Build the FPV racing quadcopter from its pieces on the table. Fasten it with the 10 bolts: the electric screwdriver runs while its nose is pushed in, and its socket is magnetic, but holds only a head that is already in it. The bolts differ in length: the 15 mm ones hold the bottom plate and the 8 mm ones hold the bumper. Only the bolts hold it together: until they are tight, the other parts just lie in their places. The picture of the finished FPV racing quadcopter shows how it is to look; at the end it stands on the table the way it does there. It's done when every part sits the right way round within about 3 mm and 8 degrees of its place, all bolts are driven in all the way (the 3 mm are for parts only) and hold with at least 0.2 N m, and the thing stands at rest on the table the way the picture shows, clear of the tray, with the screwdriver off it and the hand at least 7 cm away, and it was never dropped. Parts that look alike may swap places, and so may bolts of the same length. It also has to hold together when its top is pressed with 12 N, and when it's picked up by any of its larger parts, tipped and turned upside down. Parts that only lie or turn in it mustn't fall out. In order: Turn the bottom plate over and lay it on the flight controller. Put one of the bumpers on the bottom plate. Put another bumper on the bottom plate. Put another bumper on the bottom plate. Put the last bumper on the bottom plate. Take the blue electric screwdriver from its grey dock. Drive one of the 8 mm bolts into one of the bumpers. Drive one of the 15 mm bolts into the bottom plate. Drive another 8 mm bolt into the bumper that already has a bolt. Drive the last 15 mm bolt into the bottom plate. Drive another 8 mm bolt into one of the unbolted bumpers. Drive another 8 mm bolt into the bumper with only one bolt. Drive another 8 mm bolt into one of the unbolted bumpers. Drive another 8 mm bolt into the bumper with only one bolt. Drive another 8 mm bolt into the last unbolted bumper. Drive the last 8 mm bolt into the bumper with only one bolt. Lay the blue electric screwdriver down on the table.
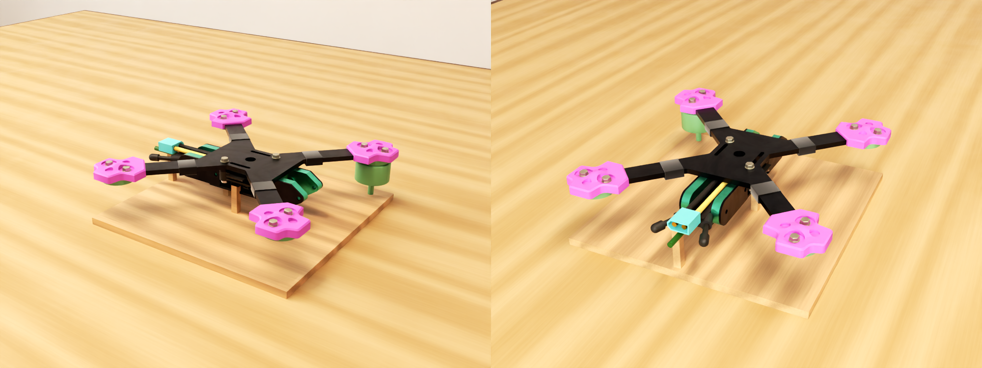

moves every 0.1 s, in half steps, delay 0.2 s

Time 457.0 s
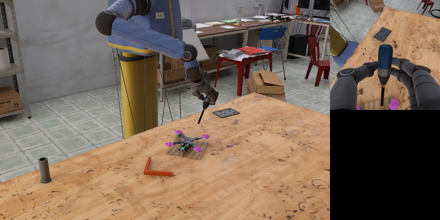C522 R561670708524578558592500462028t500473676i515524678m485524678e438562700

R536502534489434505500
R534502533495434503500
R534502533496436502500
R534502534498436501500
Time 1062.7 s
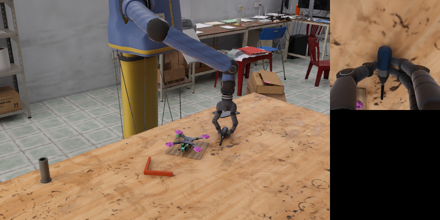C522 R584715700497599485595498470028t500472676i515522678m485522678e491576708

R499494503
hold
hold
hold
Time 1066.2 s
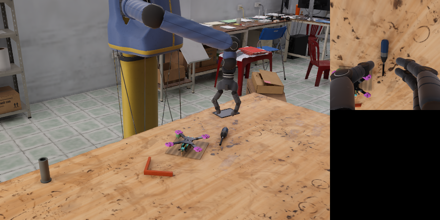C522 R583685700497599485595498470055t500460677i515538678m485538678e485558705

hold
hold
hold
hold
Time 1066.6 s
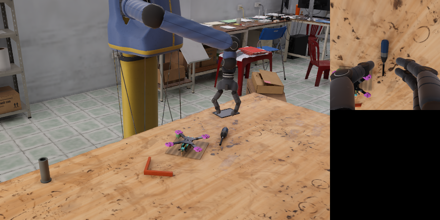C522 R583685701497599485595498470055t500460677i515538678m485538678e485558705

hold
hold
hold
hold
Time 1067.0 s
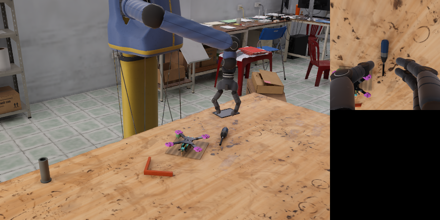C522 R583685701497599485595498470055t500460677i515538678m485538678e486558705

done
